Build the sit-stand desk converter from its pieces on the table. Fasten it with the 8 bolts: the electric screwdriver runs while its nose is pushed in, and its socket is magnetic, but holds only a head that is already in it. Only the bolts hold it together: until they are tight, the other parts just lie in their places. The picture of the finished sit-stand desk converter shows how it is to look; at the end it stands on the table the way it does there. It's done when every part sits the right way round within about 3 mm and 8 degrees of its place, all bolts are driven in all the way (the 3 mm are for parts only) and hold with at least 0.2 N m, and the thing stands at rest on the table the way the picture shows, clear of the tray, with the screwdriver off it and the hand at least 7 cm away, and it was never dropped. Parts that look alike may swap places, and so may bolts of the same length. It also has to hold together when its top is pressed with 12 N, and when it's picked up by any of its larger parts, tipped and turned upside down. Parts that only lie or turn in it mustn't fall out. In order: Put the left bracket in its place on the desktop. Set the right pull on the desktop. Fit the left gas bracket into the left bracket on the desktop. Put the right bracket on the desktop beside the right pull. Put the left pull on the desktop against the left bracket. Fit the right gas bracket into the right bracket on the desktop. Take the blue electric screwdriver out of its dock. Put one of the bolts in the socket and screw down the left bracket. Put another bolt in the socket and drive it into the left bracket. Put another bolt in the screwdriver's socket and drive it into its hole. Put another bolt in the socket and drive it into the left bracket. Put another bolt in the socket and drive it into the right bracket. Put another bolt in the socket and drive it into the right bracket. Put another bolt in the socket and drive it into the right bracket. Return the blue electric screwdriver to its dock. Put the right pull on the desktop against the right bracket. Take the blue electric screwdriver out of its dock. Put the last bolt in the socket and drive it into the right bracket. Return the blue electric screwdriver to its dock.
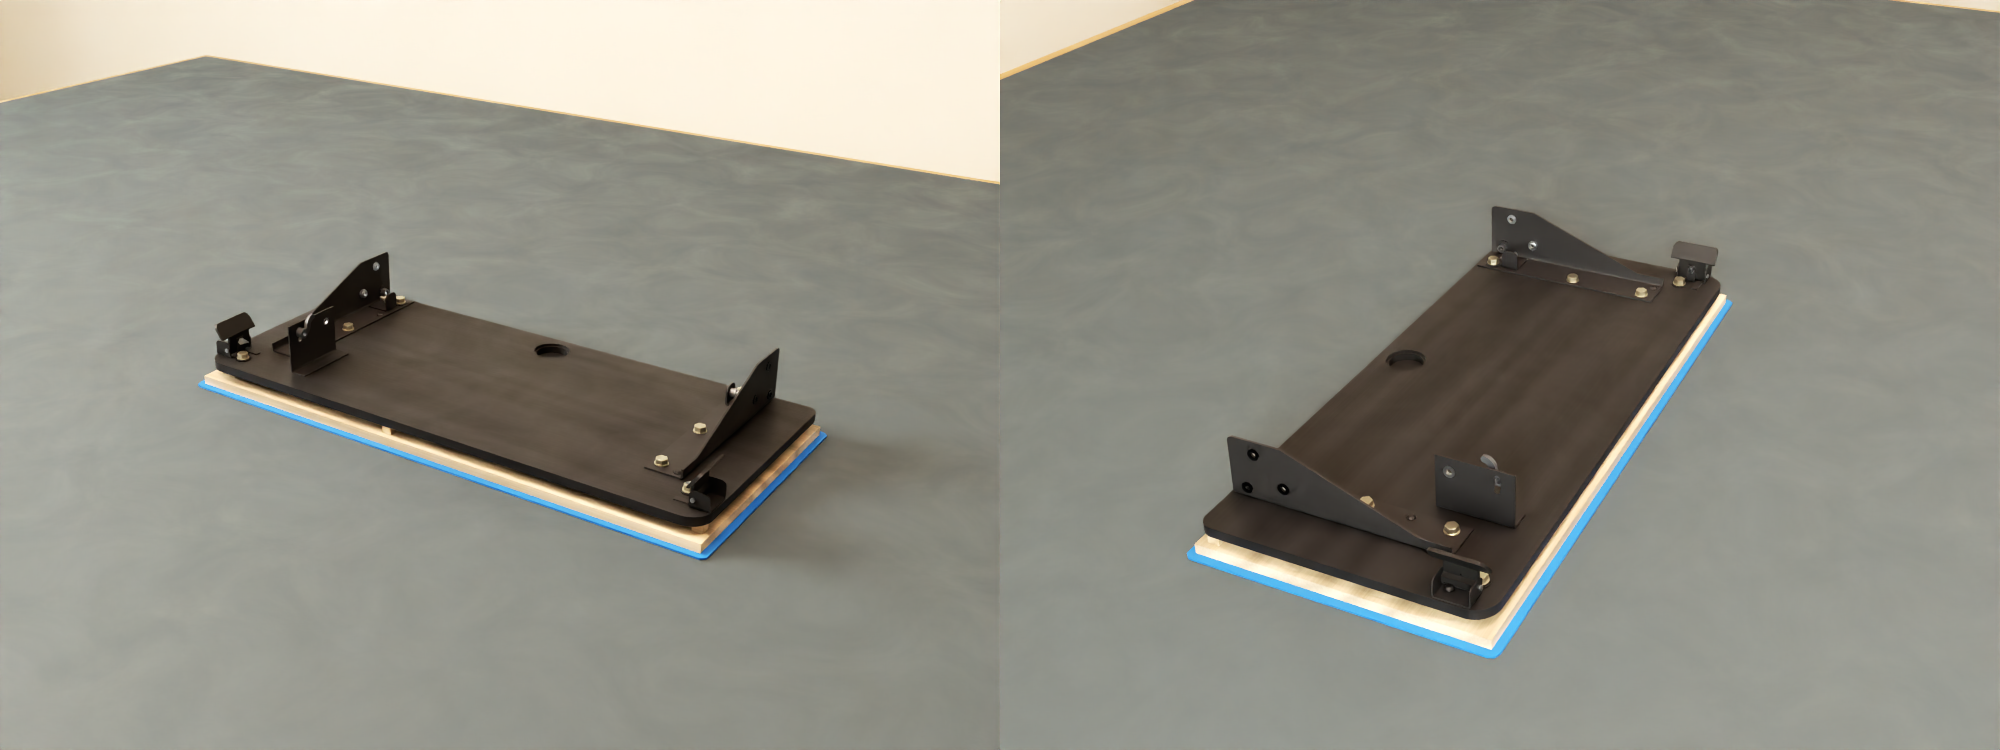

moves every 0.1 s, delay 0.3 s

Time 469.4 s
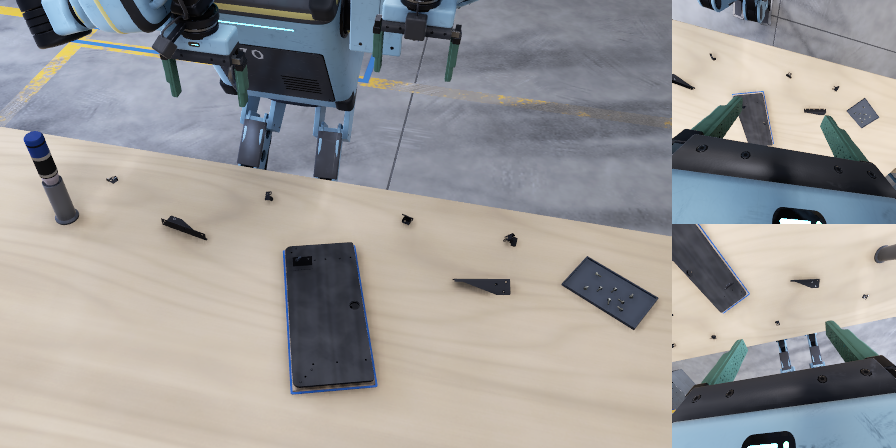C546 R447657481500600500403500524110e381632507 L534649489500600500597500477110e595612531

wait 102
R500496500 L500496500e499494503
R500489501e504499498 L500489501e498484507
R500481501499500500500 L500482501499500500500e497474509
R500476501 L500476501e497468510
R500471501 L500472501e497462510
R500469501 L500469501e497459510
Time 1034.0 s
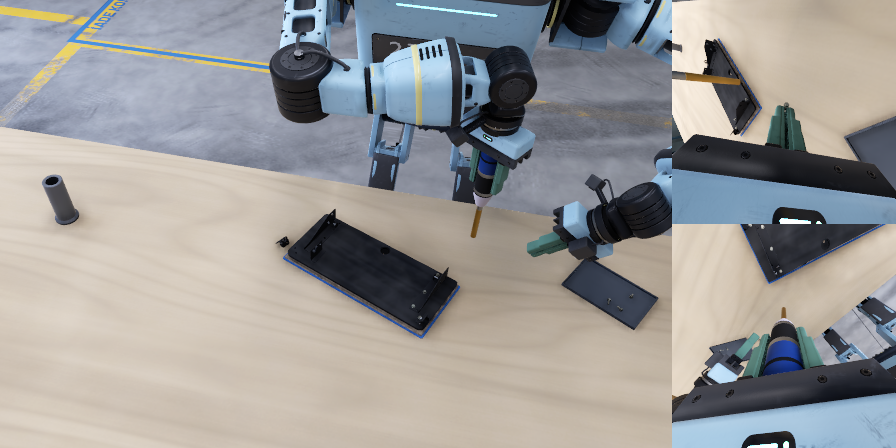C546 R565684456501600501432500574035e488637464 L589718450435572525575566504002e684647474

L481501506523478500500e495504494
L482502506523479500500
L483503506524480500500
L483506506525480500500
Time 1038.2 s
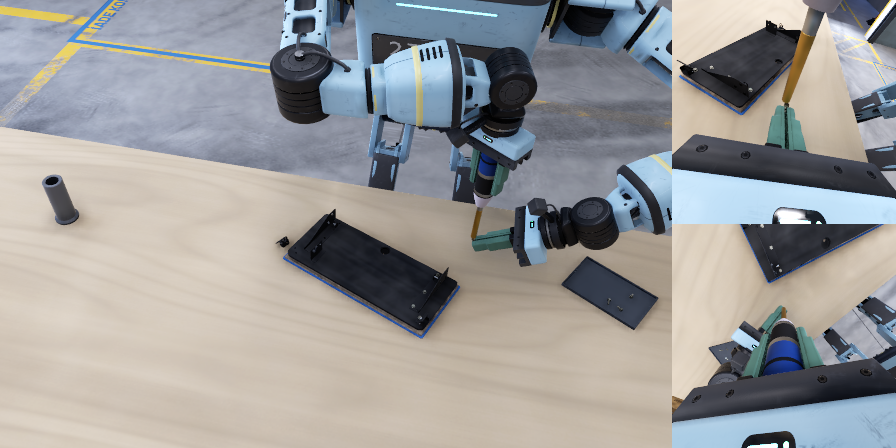C546 R566685457501600501432500574035e488637464 L567722457415548521524500597002e676658468

R500501500
R500501500
L500499500
R501500501
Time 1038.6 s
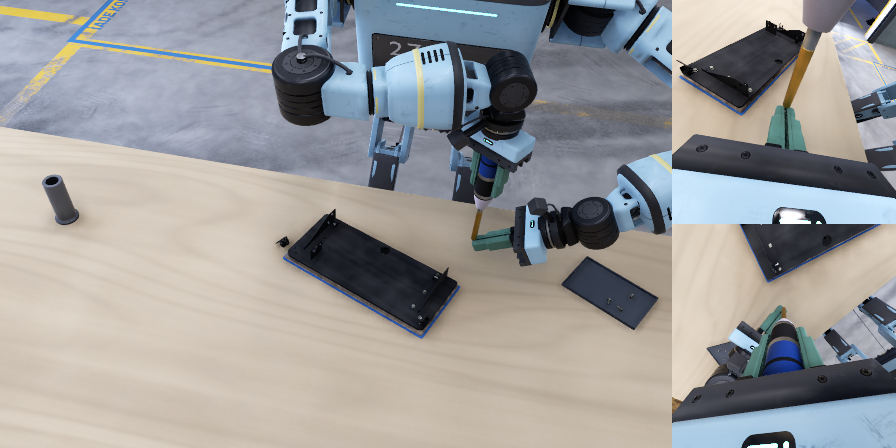C546 R566687457501600501432500574035e489638464 L567722457415548521524500597002e677658468

R500499501
R499499501500500500500
hold
R498500500
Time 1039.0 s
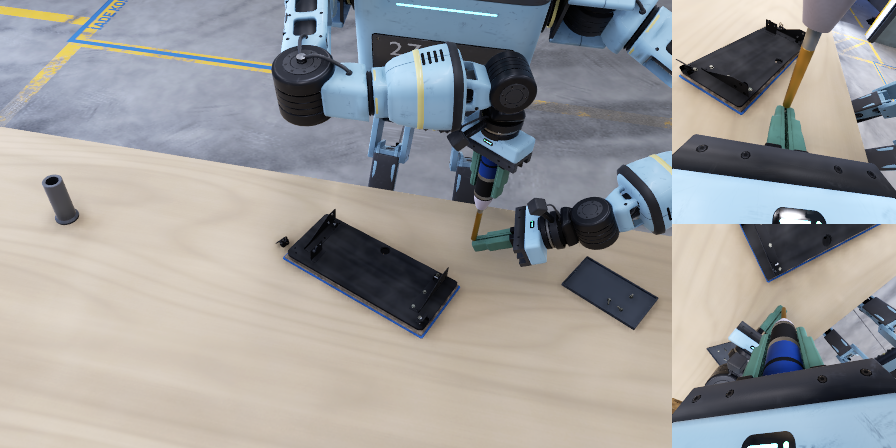C546 R566687457501600501432500574035e489638464 L567723457415548521524500597002e676658468

R499500499
hold
R501499499
R502499499
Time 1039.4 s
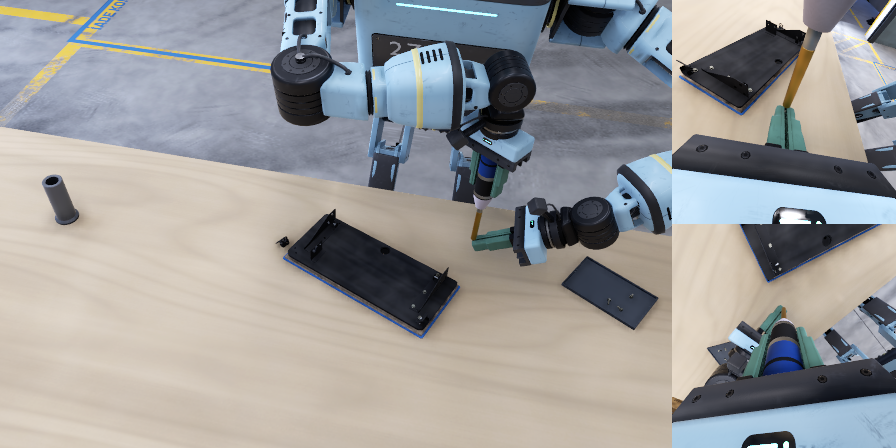C546 R566687457502600501432501574035e488638464 L567722457415548521524500597002e676658468

R502499500
R501500501
R500500502
R499499502
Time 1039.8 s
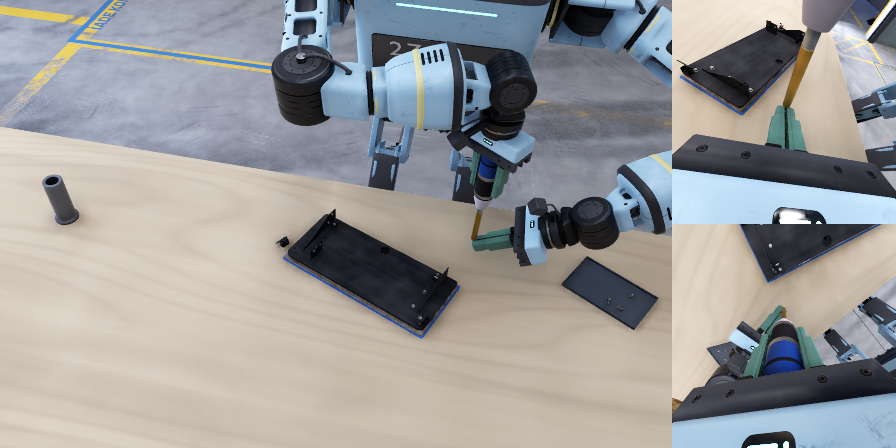C546 R566687457501600501432500574035e489638464 L567722457415548521523500597002e677658468

R498499501
hold
R499500500501495501500
R500500499500487501500
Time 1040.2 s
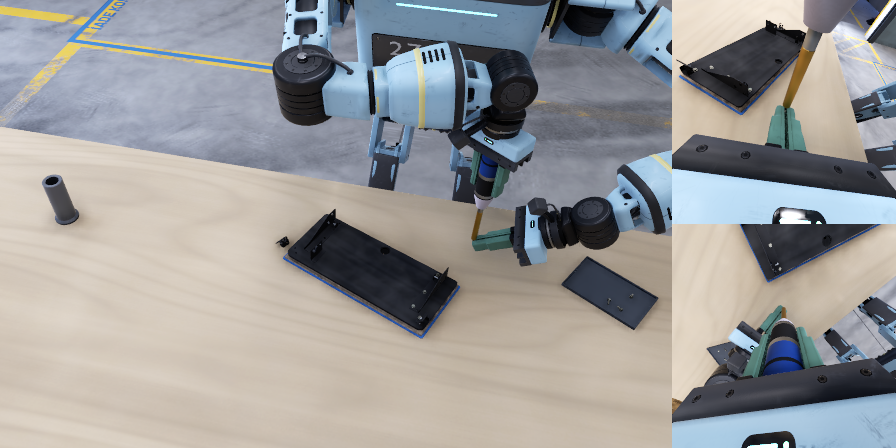C546 R566687458501600500432500574035e489638464 L567722457415548521524500597002e677658468

R500500499500482501500
R500500499500482501500
R500500500500482500500
R500500500500482500500
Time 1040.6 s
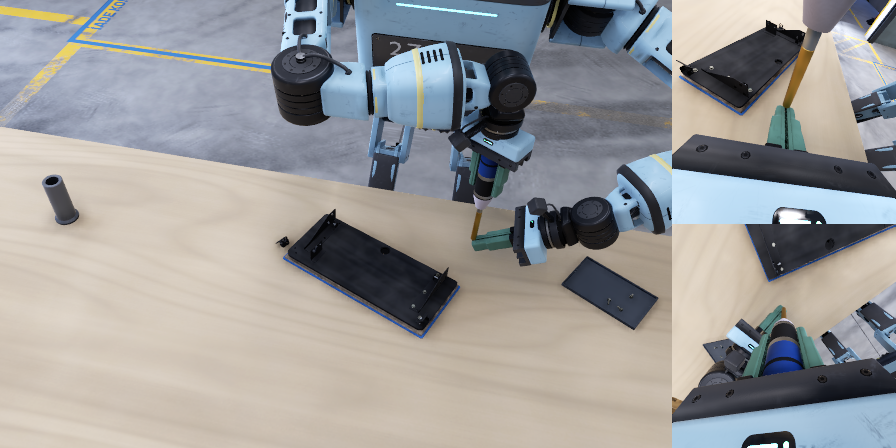C546 R566687457501600501426500567035e489638464 L567722457415548521524500597001e676658468

R500500501500482500500
R500500501500482500500
R500500500500482500500
R500500500500482500500
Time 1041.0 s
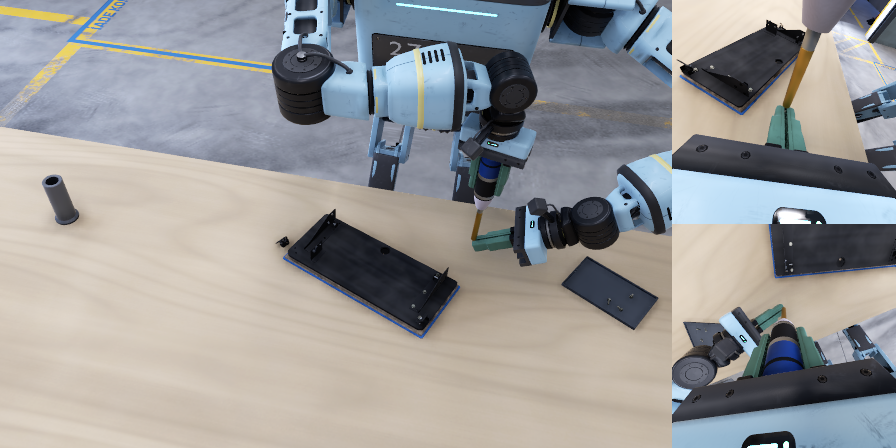C546 R566687457501600501410500544035e489637464 L567722457415548521523500597002e677658468

R500500500500482500500
R500499500500482500500
R500500500500482500500
R500500500500482500500
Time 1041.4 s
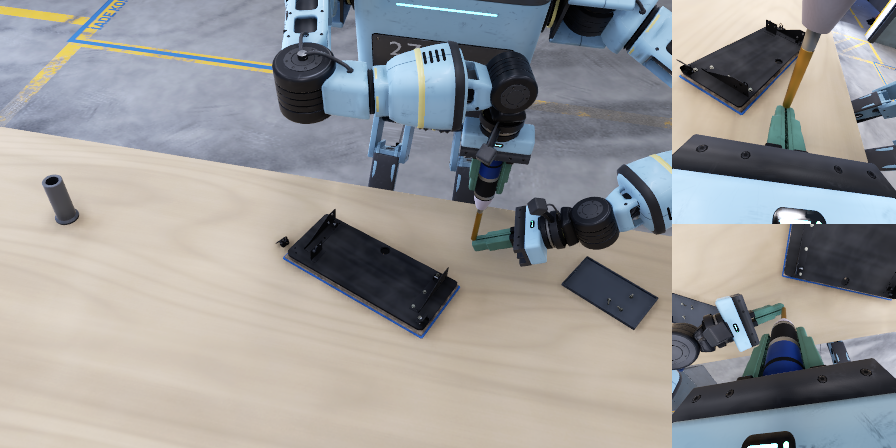C546 R566687457500600501402500517035e489637464 L567722457415548521524500597002e677658468

R500500500500482500500
R500499500500482500500
R500500500500482500500
R500500500500483500500
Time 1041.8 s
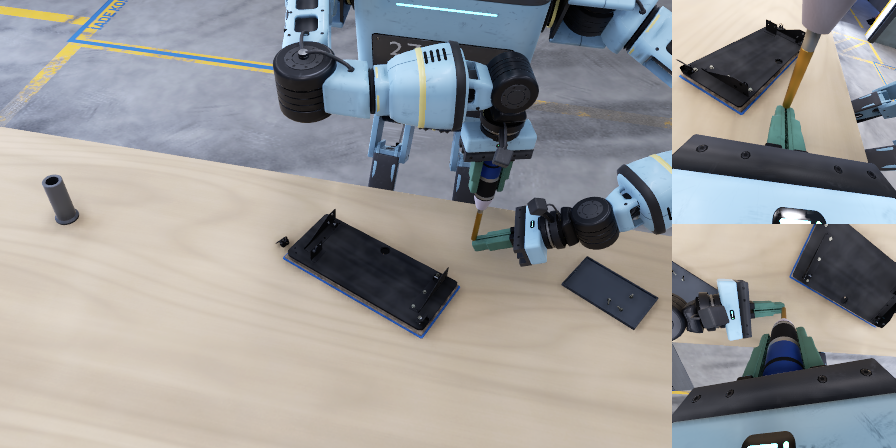C546 R566687457500600501401500489035e489636464 L567722457415548521524500597001e677658468

hold
R500499500500502500500
R500500500500505500500
hold
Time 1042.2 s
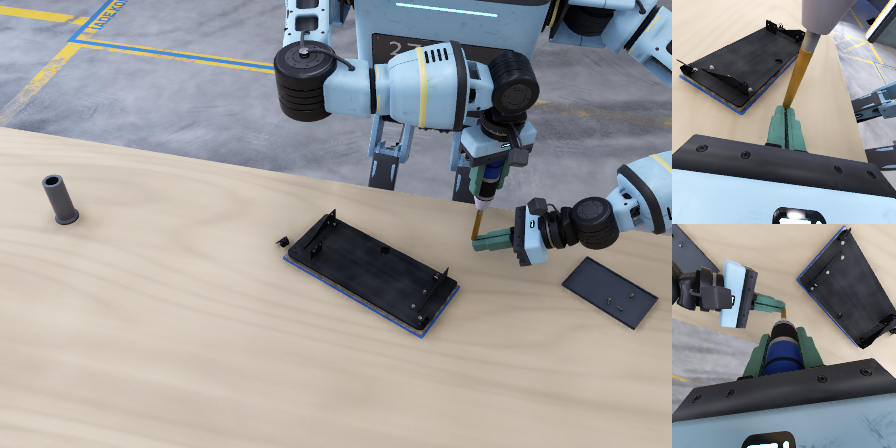C546 R566687457500600501407500463035e490636464 L567722457415548521524500597002e677658468

hold
hold
Re500494500
hold
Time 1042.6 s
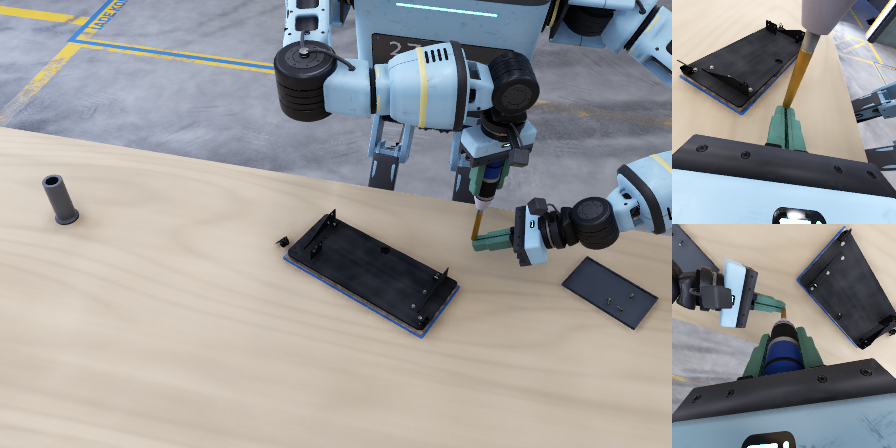C546 R566687457499600501406500465035e490636464 L567722457415548521524500597002e677658468

hold
R500500501
hold
hold
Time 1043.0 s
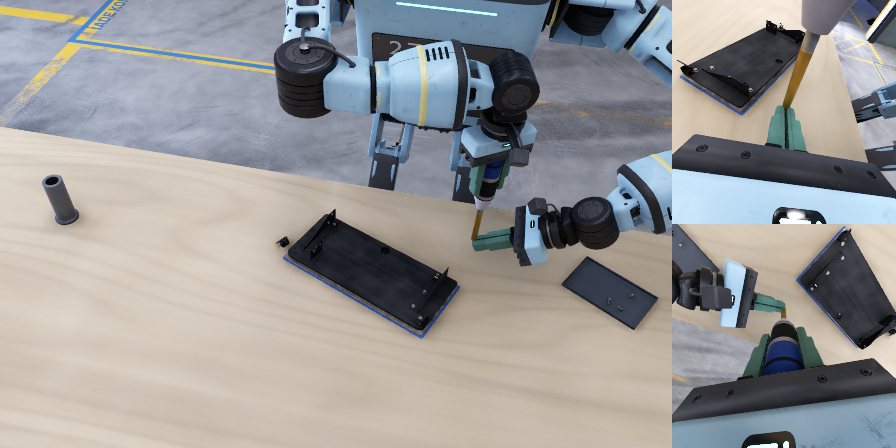C546 R566687457499600501406500465035e490634464 L567722457415548521524500597002e676657469

hold
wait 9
L500500500500500500515
L500500500500500500512
hold
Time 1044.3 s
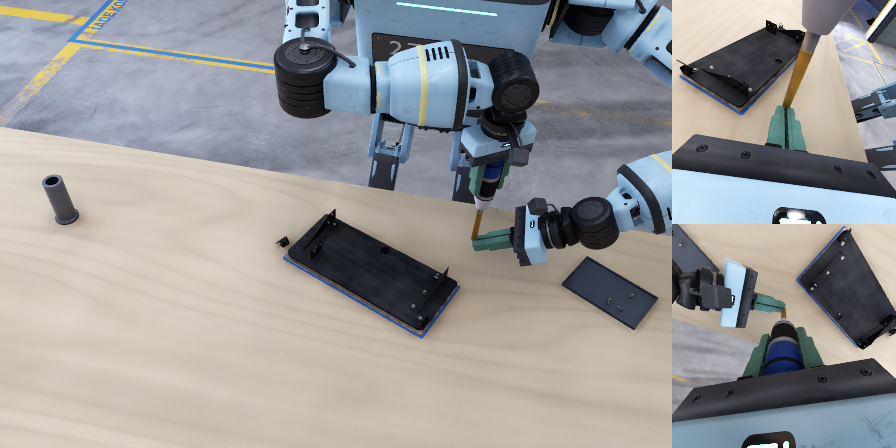C546 R566687457499600501406500465035e489634464 L567722457415548521524500597002e676658468

hold
hold
R500497500 L502500500
R500496500 L505500499
R500494500 L506500499
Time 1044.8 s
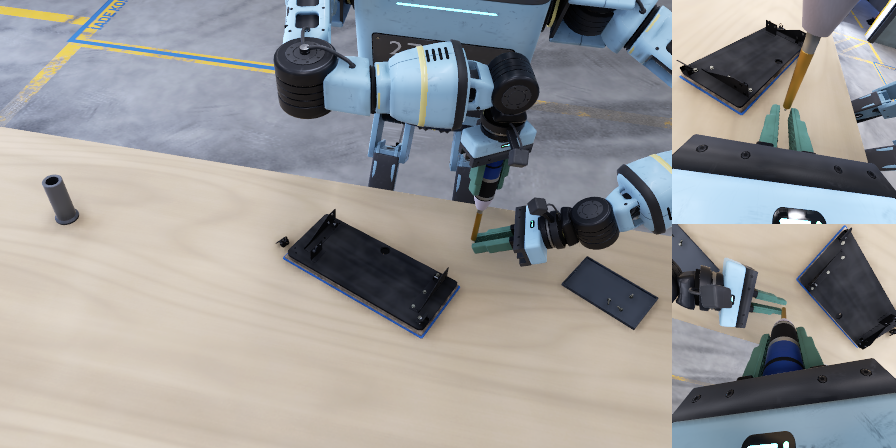C546 R566687457500600501406500465035e489635464 L567722457415548521524500597014e676658468

R500491501 L506500499
R500491501 L505500500
R500493500 L502500500
R500495500
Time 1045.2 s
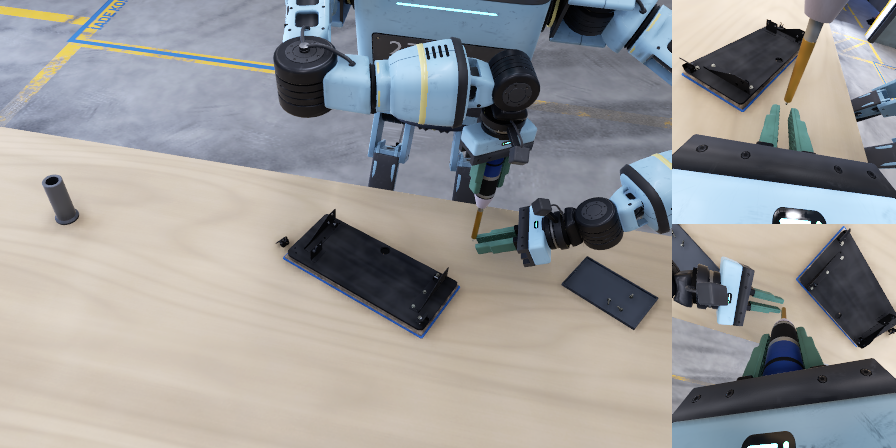C546 R566686457500600501406500465035e489634464 L569722456415548521524500597014e677657469

hold
R500499500
hold
hold
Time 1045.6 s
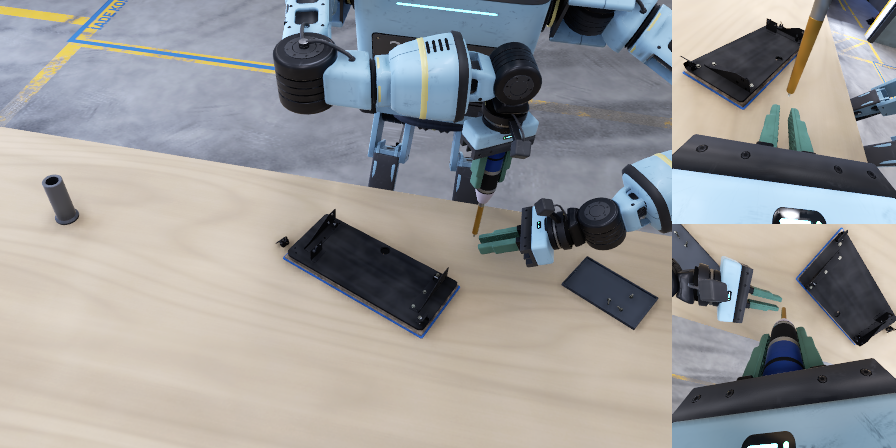C546 R566683457500600501406500465035e490632464 L570722456415548521524500597014e678657470

hold
hold
hold
hold
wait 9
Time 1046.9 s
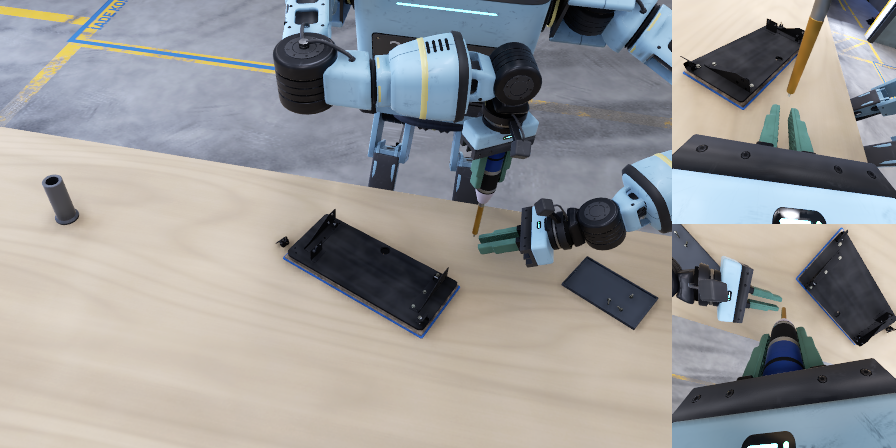C546 R566683457500600501406500465035e490632464 L570722456415548521524500597014e678657470

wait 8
R498499500 L501499500499500500503
R494499501 L503498499497500500500
R487500503 L507496497493502498497
R479500504 L512494494489504496500e507484500
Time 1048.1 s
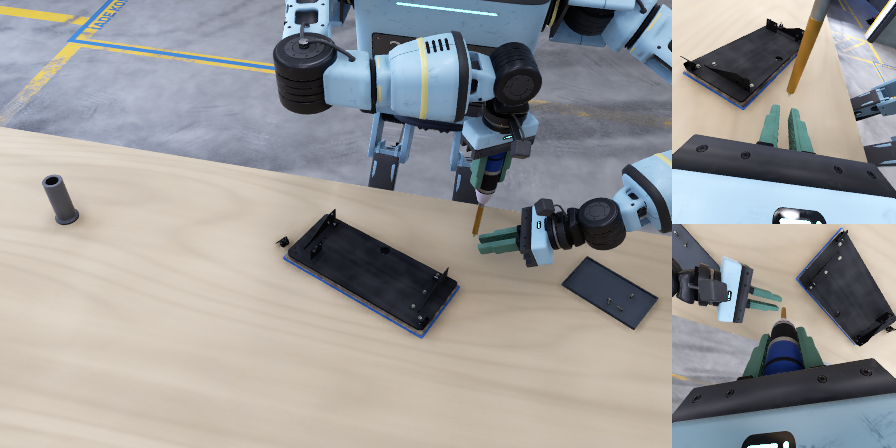C546 R566683457500600501406500465035e490632464 L570722456415548521524500597014e678657470

R469501505 L516493492484505495500
R459501507 L520492491479507494500
R454501509 L523492489477509492500
R453501509 L524493488476511490500
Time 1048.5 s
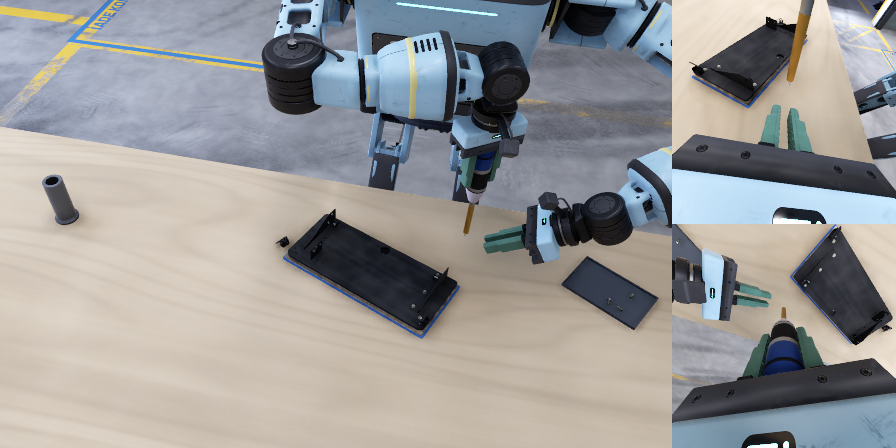C546 R560684458500600501406500465035e484633464 L573721455417552518526509596012e680653471

R453501507 L525496488475512490500
R453501507 L527499487476513489500
R453501508 L527500487477514488500
R453500507e457497526 L527500486477515487500
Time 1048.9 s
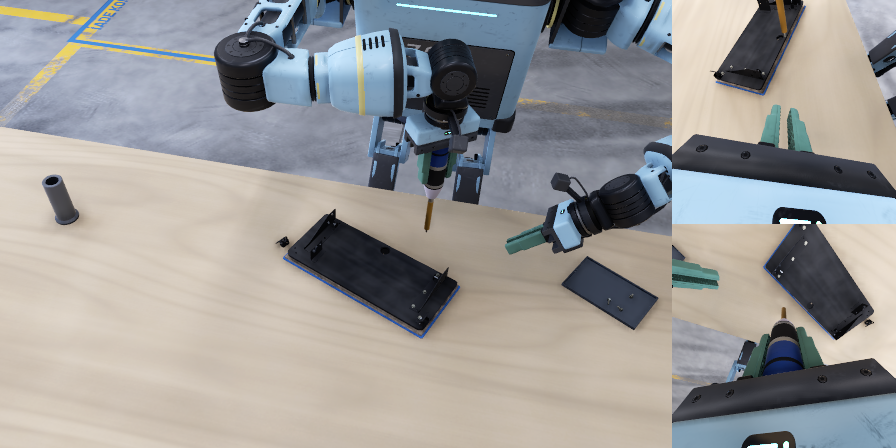C546 R539685462500600501406500465035e459635470 L584717449427568507544540580012e686643476

R453499507 L528501486478516485500
R453501507 L528501486479516484500
R455504507 L528501487480517484500
R462507506 L528501488481518484500
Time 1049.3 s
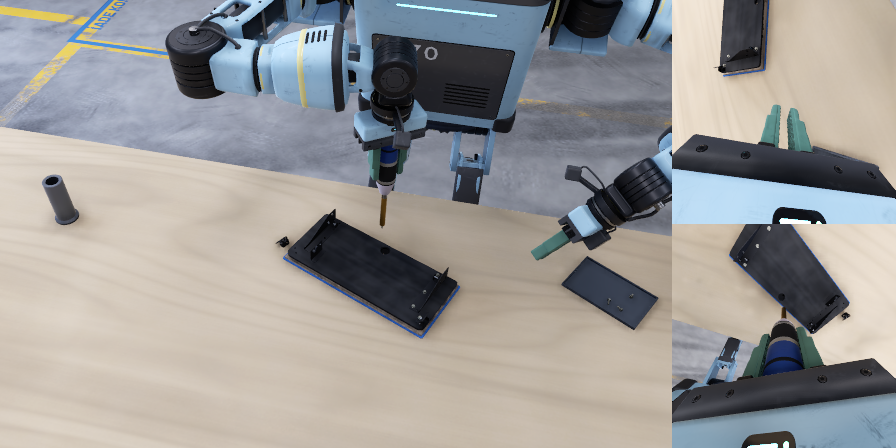C546 R518685466500600501406500465035e440634482 L596717444441580495568553551012e690639481

R472510505 L529503488483517483500
R482512504 L529505488484517483500
R489512502 L527508487486518482500
R495510500 L526511488487517482500
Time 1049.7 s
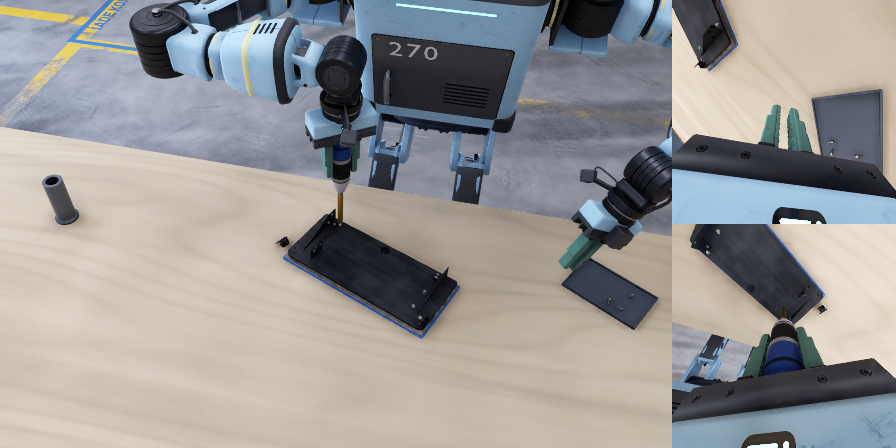C546 R501687468500600501406500465035e428636493 L607717439456588484587546519012e691637484

R499507500 L524513489489516483500
R500504500 L521512490492513485500
R500501500499500500500 L515509492494510488500
L510507496496507492500
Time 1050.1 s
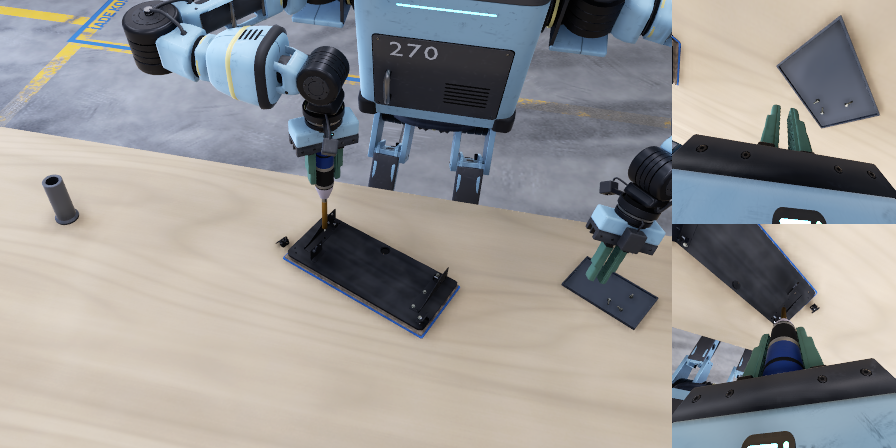C546 R495693469500600501406500465035e425638499 L619721433475593472596522486012e692637486

L507504498497504496500
L504502500
L501501501500500499500
L500500500
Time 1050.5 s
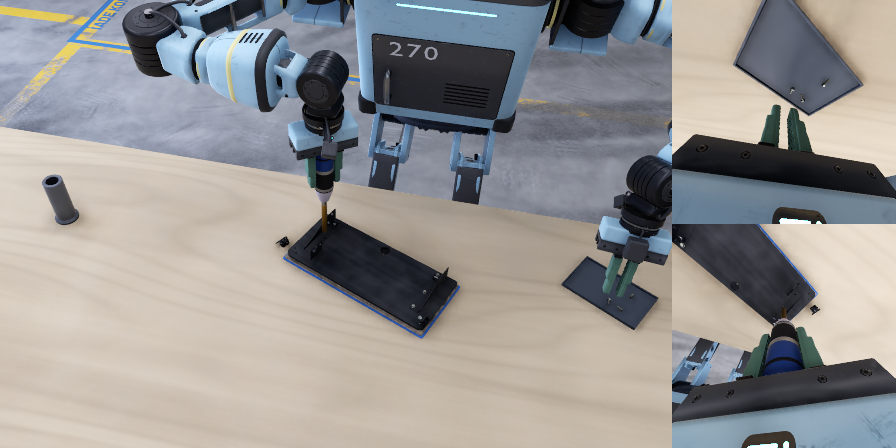C546 R495694469500600500406500465035e424639499 L626725429487593466595501468012e691638485

hold
hold
hold
hold
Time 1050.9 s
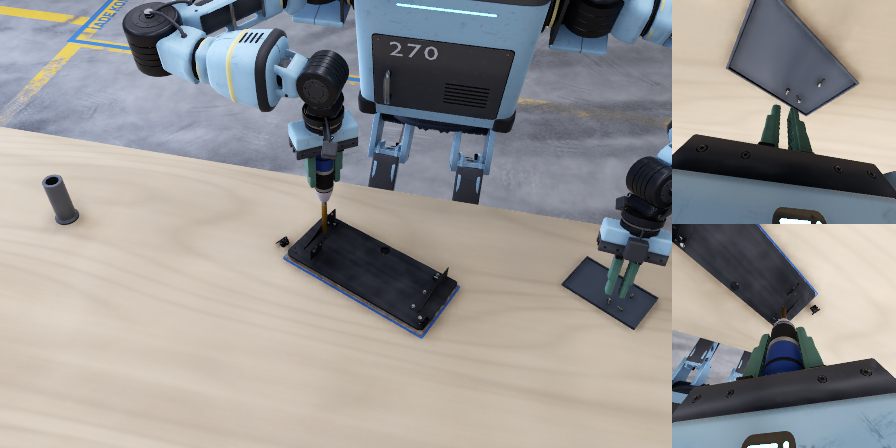C546 R495694469500600500406500465035e424639499 L627726429488593465594500467012e691638485

hold
hold
hold
hold
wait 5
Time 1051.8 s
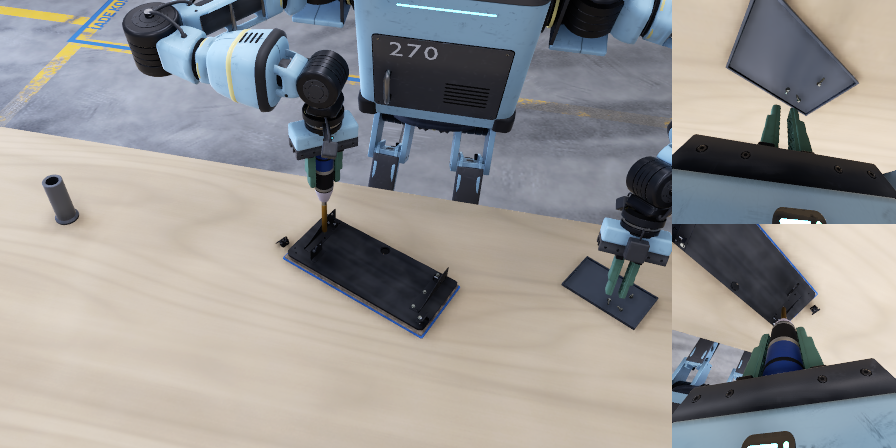C546 R495694469500600500406500465035e424639499 L627726429488593465594500467012e691638485

hold
hold
hold
hold
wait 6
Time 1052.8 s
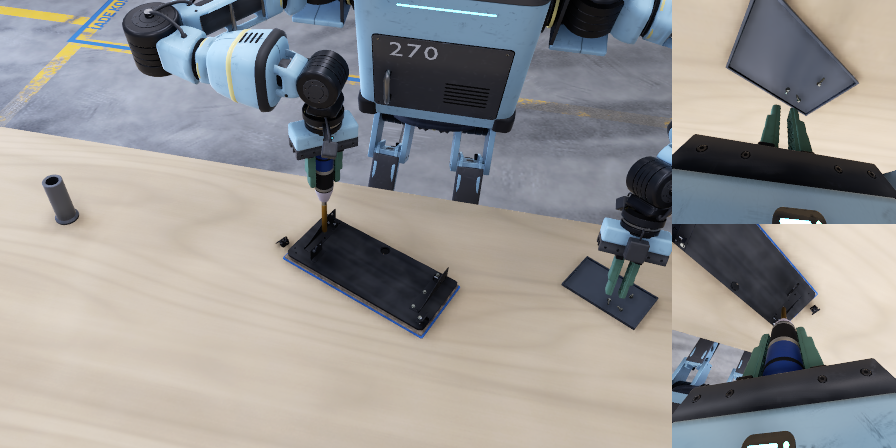C546 R495694469500600500406500465035e424639499 L627726429488593465594500467012e691638485

hold
hold
hold
hold
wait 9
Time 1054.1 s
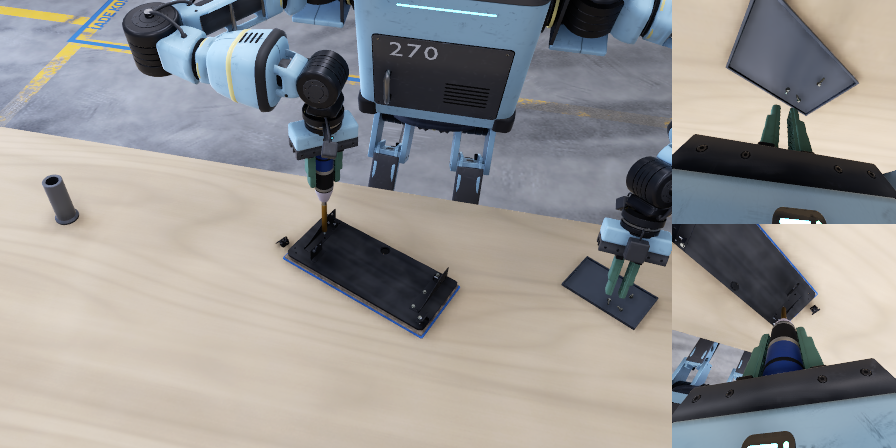C546 R495694469500600500406500465035e424639499 L627726429488593465594500467012e691638485

hold
hold
hold
hold
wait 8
